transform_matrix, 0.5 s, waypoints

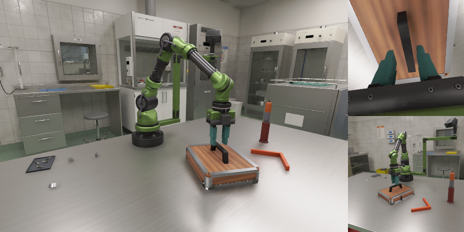R 405 79 115, 0 0 -100, 43 90 0, 38. Camera 826 -476 386, -76 60 -25, 62 79 1
matrix: -0.902 0.431 0.005 0.405 0.431 0.902 0.001 0.079 -0.004 0.003 -1.000 0.115; gripper: 0.038

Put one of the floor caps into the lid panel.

matrix: -0.907 0.414 0.084 0.324 0.413 0.910 -0.027 -0.094 -0.088 0.010 -0.996 0.144
